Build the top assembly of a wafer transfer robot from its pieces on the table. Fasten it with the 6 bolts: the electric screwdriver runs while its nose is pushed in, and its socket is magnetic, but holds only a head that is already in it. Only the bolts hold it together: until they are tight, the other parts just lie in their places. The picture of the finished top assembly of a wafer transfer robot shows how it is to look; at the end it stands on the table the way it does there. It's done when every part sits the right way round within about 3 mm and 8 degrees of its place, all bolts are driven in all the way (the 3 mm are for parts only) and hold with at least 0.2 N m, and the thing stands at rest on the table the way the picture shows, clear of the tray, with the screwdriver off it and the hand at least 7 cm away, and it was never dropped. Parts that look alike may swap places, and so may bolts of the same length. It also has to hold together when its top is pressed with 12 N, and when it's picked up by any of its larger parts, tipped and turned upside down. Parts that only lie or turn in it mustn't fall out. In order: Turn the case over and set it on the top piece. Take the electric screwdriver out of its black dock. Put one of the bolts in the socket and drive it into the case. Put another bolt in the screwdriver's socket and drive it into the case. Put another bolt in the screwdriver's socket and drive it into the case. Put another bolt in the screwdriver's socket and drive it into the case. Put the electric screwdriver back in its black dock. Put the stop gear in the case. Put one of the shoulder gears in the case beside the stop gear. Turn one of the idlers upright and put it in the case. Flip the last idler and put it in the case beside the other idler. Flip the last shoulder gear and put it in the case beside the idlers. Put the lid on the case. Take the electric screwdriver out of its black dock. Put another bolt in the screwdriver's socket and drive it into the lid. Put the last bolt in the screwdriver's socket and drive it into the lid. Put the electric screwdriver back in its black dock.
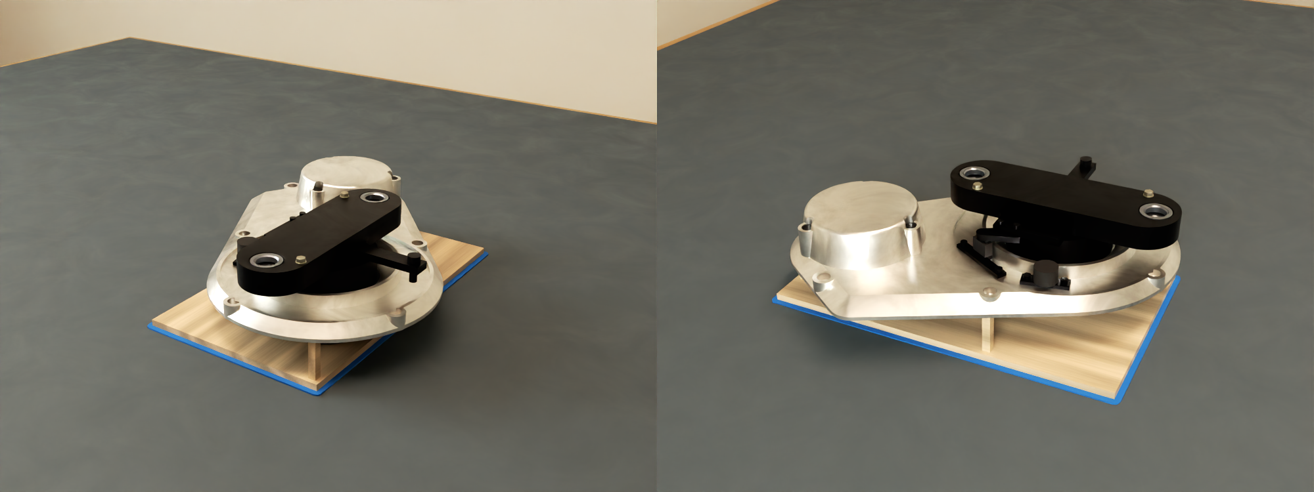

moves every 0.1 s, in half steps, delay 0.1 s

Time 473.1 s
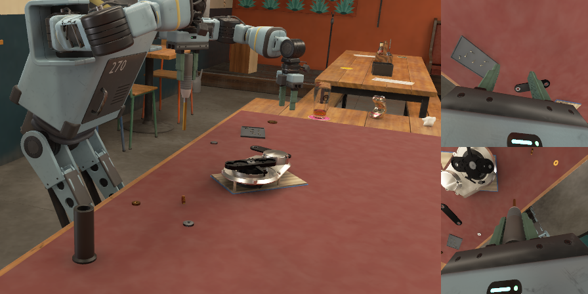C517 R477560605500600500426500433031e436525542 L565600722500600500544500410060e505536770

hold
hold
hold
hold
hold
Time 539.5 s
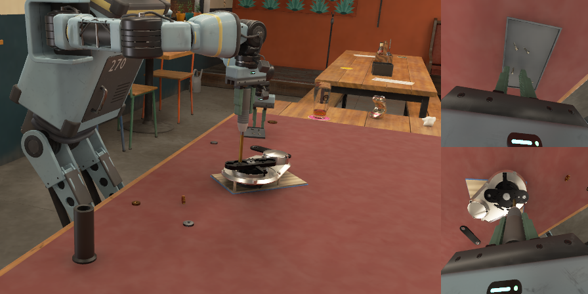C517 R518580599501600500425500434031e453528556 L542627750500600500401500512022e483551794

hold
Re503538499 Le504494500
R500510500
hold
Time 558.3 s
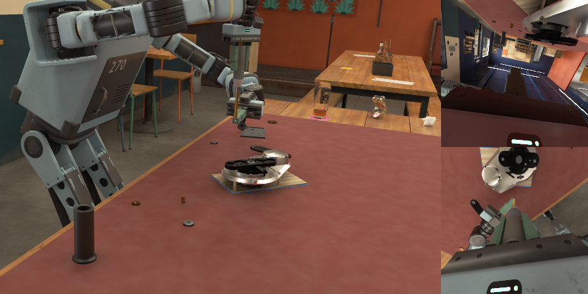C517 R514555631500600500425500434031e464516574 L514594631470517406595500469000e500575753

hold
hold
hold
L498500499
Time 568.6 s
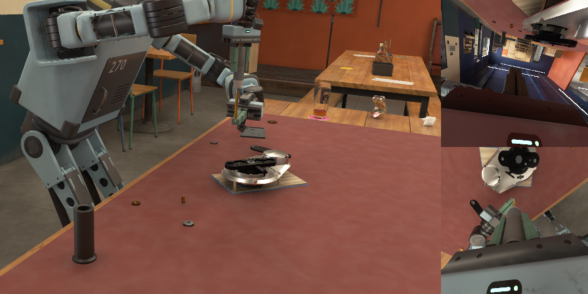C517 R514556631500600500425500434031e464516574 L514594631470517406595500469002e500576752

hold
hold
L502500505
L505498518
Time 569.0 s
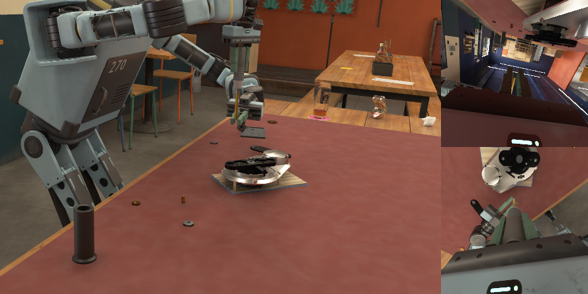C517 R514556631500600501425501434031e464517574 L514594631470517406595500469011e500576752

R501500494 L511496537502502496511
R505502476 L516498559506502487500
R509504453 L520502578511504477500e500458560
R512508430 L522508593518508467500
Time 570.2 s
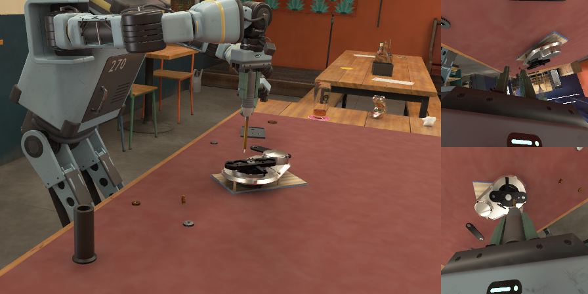C517 R521570595500600501425501434031e454525557 L525600684477566429571461441022e492553785

R500522496e497506496 L521528608529528467500
R501512498 L521530608530530470500
R500510500 L522534606529530472500
R499506502 L522536606531532473500
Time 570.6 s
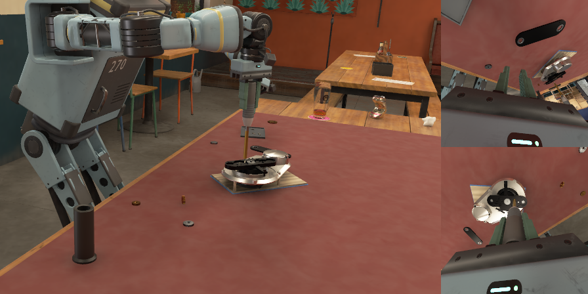C517 R521575593501600500425501434031e453528556 L530605708484585449546461420022e488547792

L521536604532532475500
L521536604531532477500
L520538605532534480500
L522536606533534483500
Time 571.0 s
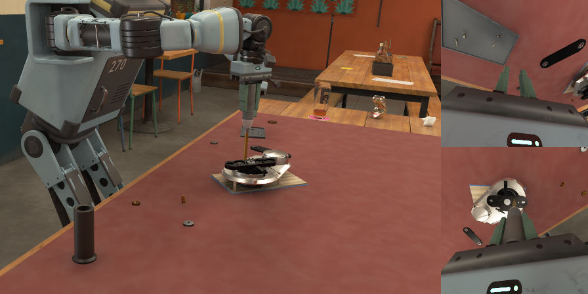C517 R521576593500600500425501434031e453528556 L535614734493597477514478403022e482545797

L521538595529532485500e491494509
L515542574525526490500
L509540545517516493500
L504534520
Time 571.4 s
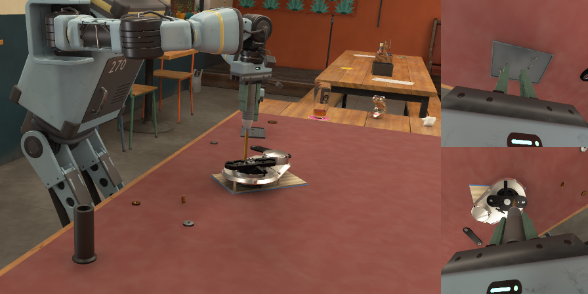C517 R521576593500600500425500434031e454529556 L539622752499600496493496400022e481544798

L500522504503502499500
L499510502
hold
L500500500
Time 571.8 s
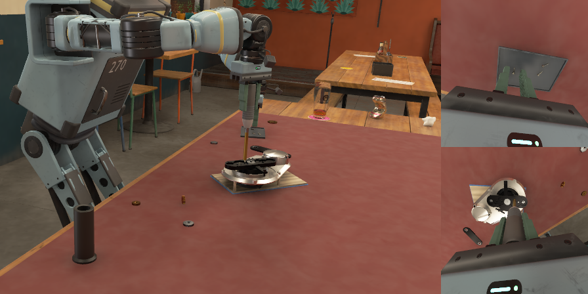C517 R521576593500600500425501434031e454528556 L539627755500600500489500401022e481546798

hold
hold
hold
hold
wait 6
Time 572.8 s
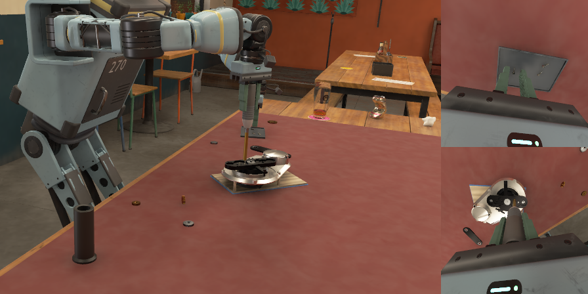C517 R521576593500600500425501434031e454528556 L539627754500600500489500401022e481546798

hold
hold
hold
hold
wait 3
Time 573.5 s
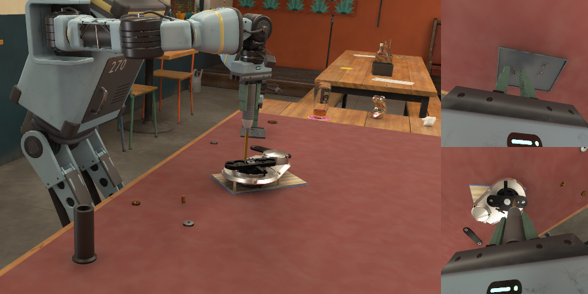C517 R521576593500600500425501434031e454528556 L539627754500600500489500401022e481546798

hold
hold
hold
hold
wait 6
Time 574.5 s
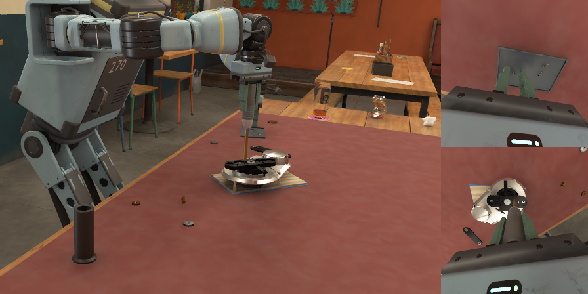C517 R521576593500600500425501434031e454528556 L539627754500600500489500401022e481546798

hold
hold
hold
hold
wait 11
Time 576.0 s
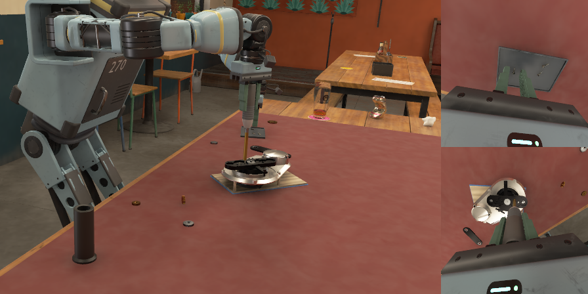C517 R521576593500600500425501434031e454528556 L539627754500600500489500401022e481546798

hold
hold
hold
hold
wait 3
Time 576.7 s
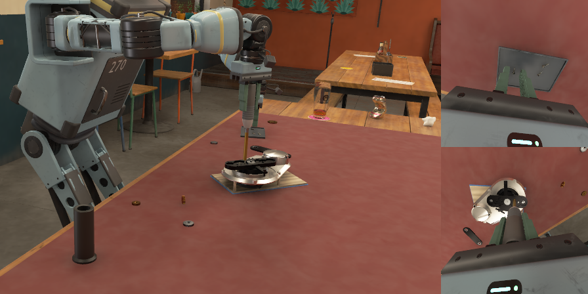C517 R521576593500600500425501434031e454528556 L539627754500600500489500401022e481546798

hold
hold
hold
hold
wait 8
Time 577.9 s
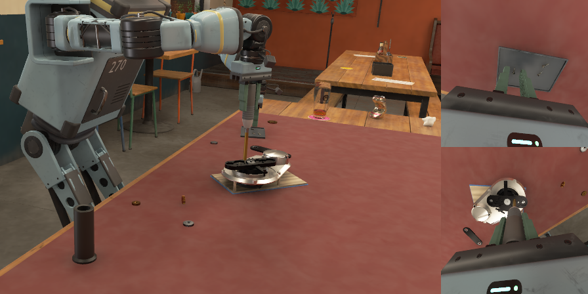C517 R521576593500600500425501434031e454528556 L539627754500600500489500401022e481546798

hold
hold
hold
hold
hold
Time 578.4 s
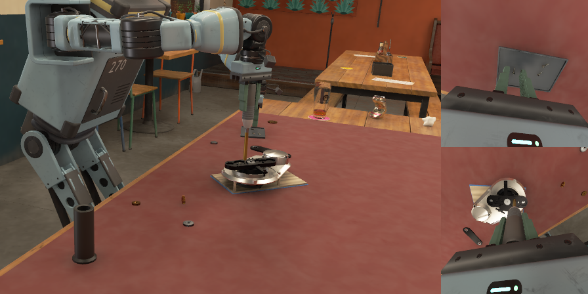C517 R521576593500600500425501434031e454528556 L539627754500600500489500401022e481546798

hold
hold
hold
hold
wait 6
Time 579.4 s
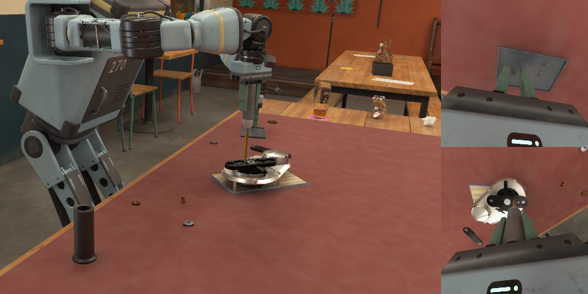C517 R521576593500600500425501434031e454528556 L539627754500600500489500401022e481546798

hold
hold
hold
hold
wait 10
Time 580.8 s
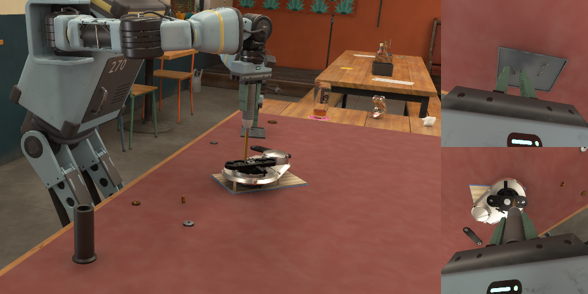C517 R521576593500600500425501434031e454528556 L539627754500600500489500401022e481546798

hold
hold
hold
hold
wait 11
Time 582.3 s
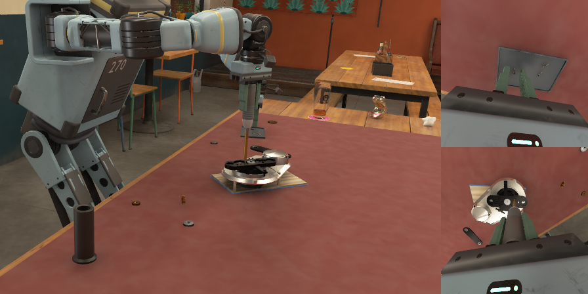C517 R521576593500600500425501434031e454528556 L539627754500600500489500401022e481546798

hold
hold
hold
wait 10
R500500500
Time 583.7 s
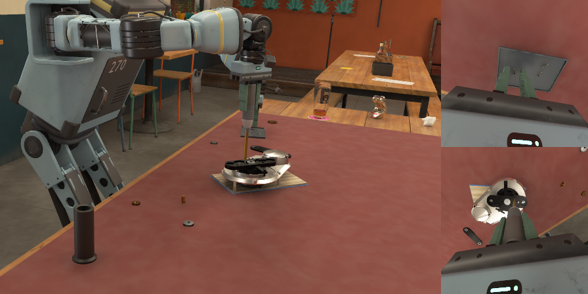C517 R521576593500600500425501434031e454528556 L539627754500600500489500401022e481546798

R498502499
R498502499
R500502500
R500502500
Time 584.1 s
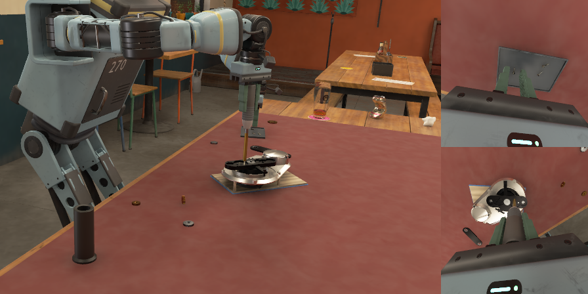C517 R521577593500600500425501434031e453529556 L539627754500600500489500401022e481546798

R500504500
R500506500
R499508502
R499506502
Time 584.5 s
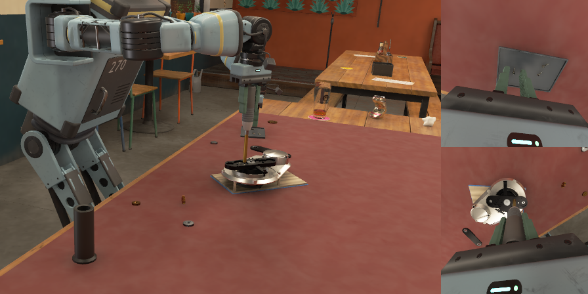C517 R521578593500600500425501434031e453529556 L539627754500600500489500401022e481546798

R500506500
R500504500
hold
R500498500
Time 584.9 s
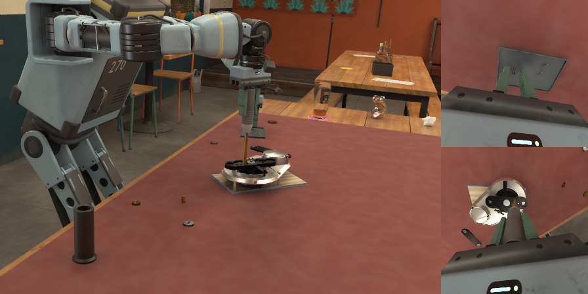C517 R521579593500600500425500434031e453530556 L539627754500600500489500401022e481546798

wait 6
R500502500
R500506500
R500512500
R502514501
hold
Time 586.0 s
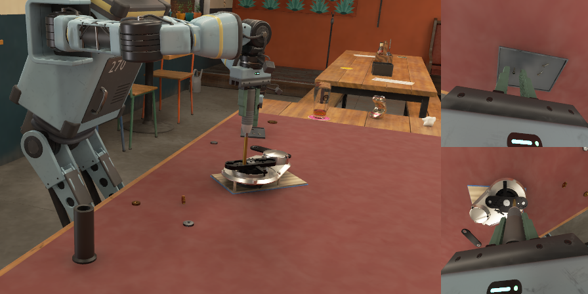C517 R521580593500600500425501434031e453530556 L539627755500600500489500401022e481546798

R500510500
R500510500
hold
R500510500
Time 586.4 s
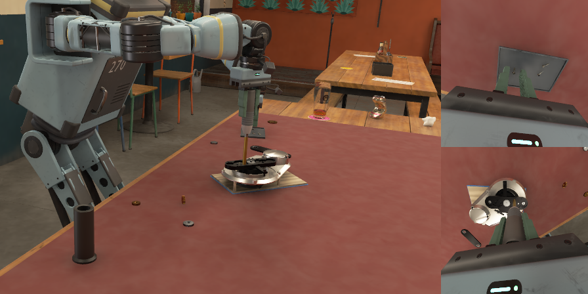C517 R521580593500600500425500434031e454531556 L539627755500600500489500401022e481546798

hold
hold
R500510500e502542501
R500512500
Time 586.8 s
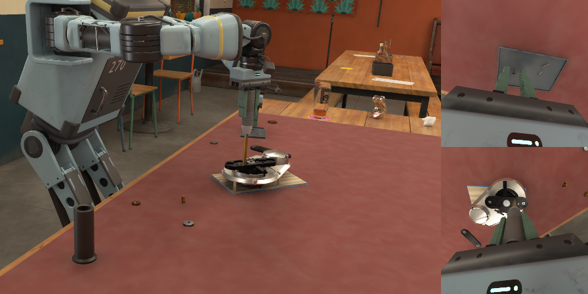C517 R521580593500600500425500434031e454531556 L539627754500600500489500401022e481546798

hold
hold
R500512500
hold
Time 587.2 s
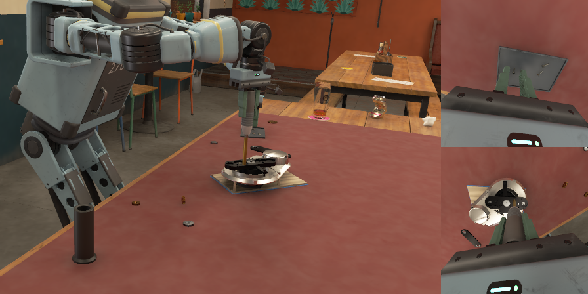C517 R521581593500600500425500434031e454535556 L539627754500600500489500401022e481546798

R500514500
hold
hold
hold
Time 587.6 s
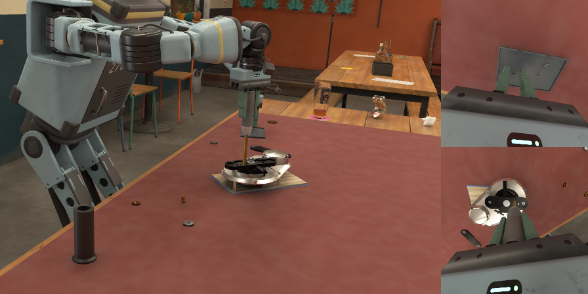C517 R521581593500600500425500434031e454536556 L539627755500600500489500401022e481546798

hold
L500500500500500500489
R500514500 L501502498
L501504498500498500500
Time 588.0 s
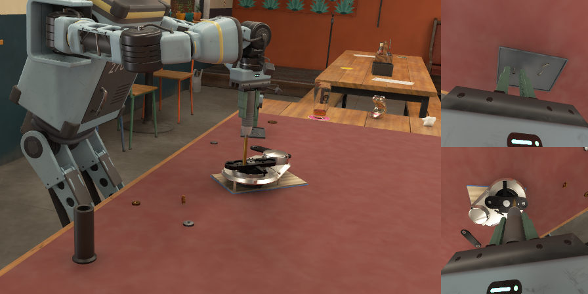C517 R521581593500600500425500434031e454536556 L539627755500600500489500401012e481546798

L501506498500496500500
L502510501500496500500
L502512501500496500500
L500510500500496500500
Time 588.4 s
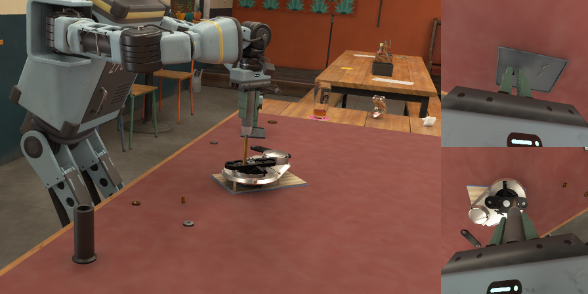C517 R521581593500600500425500434031e454536556 L539629755500600500492500400011e482547797

L500508500
R500514500 L500508500
L501510498
L501510498
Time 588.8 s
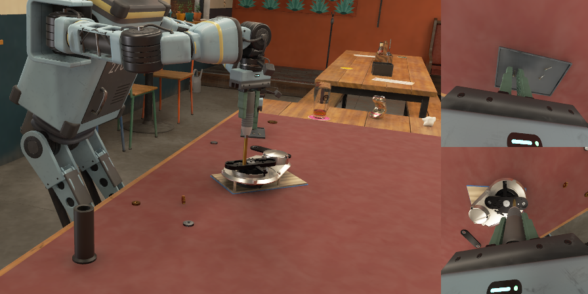C517 R521581593500600500425500434031e454536556 L539631755500600500493500400011e482547797

L501508498
R500514500 L503508499
L503506499
L502500501
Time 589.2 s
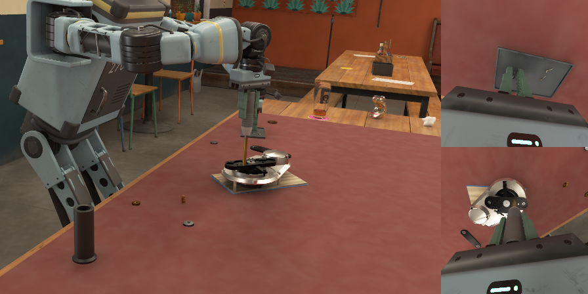C517 R521581593500600500425500434031e454536556 L539632754500600500493500400011e482548797

hold
hold
L501500498
hold
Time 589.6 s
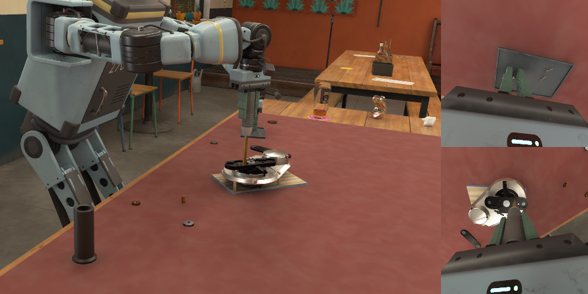C517 R521581593500600500425500434031e454536556 L539632755500600500493500400011e482548797

hold
L503502499500500500489
R500514500
hold
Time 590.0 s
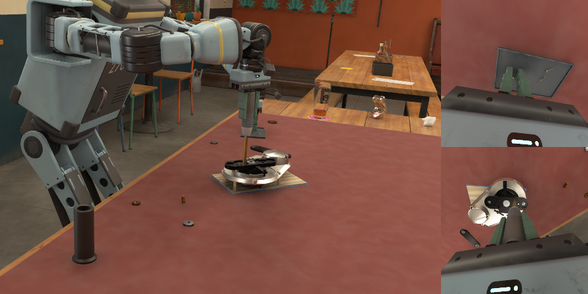C517 R521581593500600500426500433031e454536556 L539632754500600500493500400004e482548797

L500500500
hold
hold
hold
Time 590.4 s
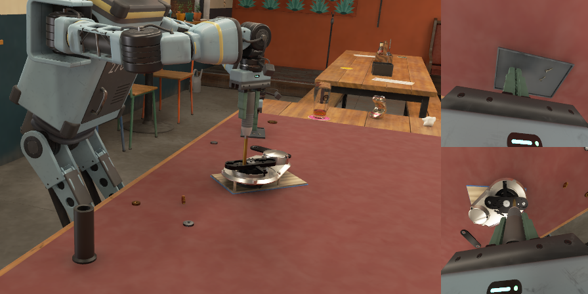C517 R521581593500600500425500434031e454536556 L539632755500600500493500400002e482548797

hold
hold
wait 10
R500510500 L501494498
R500506500 L501480498
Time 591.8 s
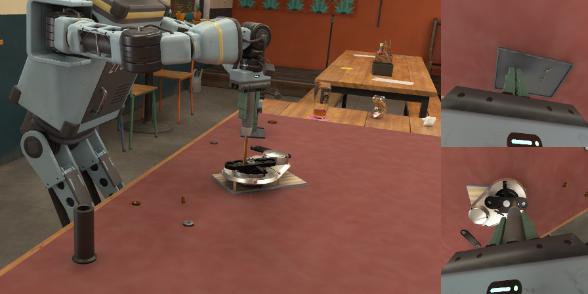C517 R521581593500600500425500434031e454536556 L539632755500600500493500400002e482547797

R500496500 L499464484495494502500
R500486500 L492454461486486506500
R500472500 L489452435480478510500
R499450502 L484458414473472514500
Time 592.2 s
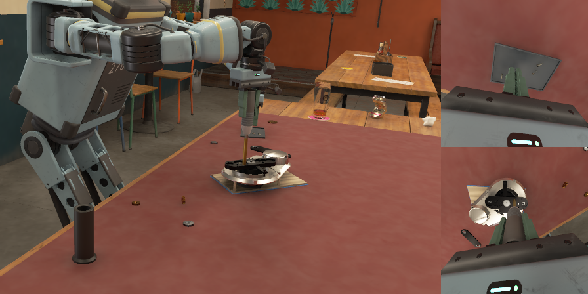C517 R521580593500600500425500434031e454535556 L538624748498600493501493400002e482546797

R497442516 L480464404470468516500
R493440537 L478466403469468518500
R490438557e517462524 L478464403468468520500e515502487
R489440568e517446528 L480462404469470523500
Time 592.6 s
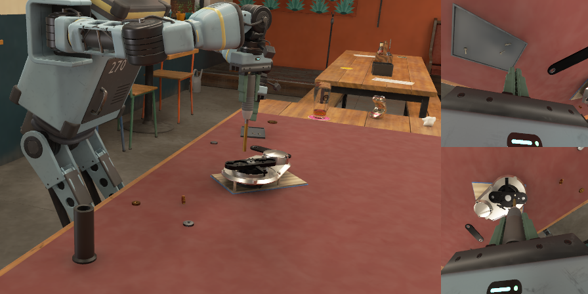C517 R520569597500600501425501434031e455530558 L535616730491596473523475406002e484547795

R488446574 L480464404470472525500
R487450578e518450536 L478468403472472526500
R486460580e517450539 L478472403471472528500
R484462583 L482470400472472531500
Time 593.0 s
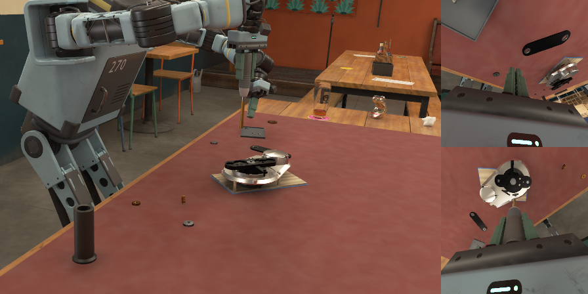C517 R517556615500600500425500434031e461517567 L529608706482583447552462423002e489549790

R486480575 L484472401472474531500
R489512555 L479484401473476533500
R495516533502500501500 L484476399474478534500
R498518513 L482480400474480536500
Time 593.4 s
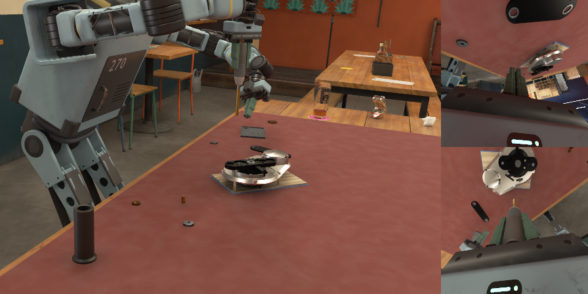C517 R514553629500600500425500434031e464515573 L526602687477567429572463441002e492553785

R499514502 L480484399474482536500e522540459
Re499496497 L479488401475484537500
L481486402476486540500
L483482403476486540500
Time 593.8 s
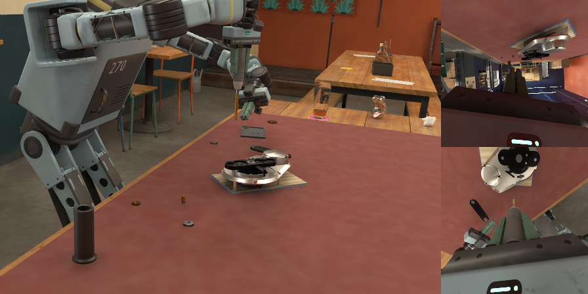C517 R514557631499600501425500434031e464517574 L522599664471544415588476458002e497562775

L480488404477488538500
L480490408479492534500
L481496424487496523500e501532443
L484502446496498509500
